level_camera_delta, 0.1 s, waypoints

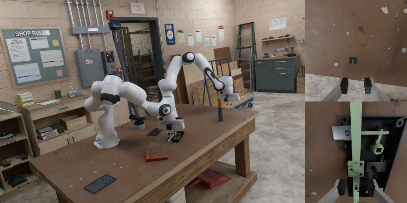R 65 600 1563, -1 100 -1, 92 1 -38, 38. L 686 582 2120, -1 100 0, -82 -1 57, 29. Camera 643, -3 21 98, 99 13 0

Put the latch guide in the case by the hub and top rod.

R499501500500500500500 L504526494500505500500
